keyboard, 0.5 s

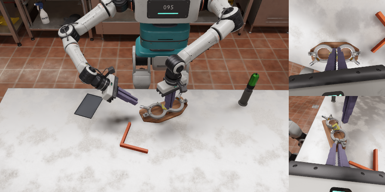R -44 888 766, 76 65 -1, -1 0 -100, 8. L 119 887 738, -2 100 0, -84 -1 -54, 6. Base. Camera 984, 0 74 67, 100 0 0

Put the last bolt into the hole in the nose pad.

R> a2 w2 L> d4 f18 w17 e22 l1
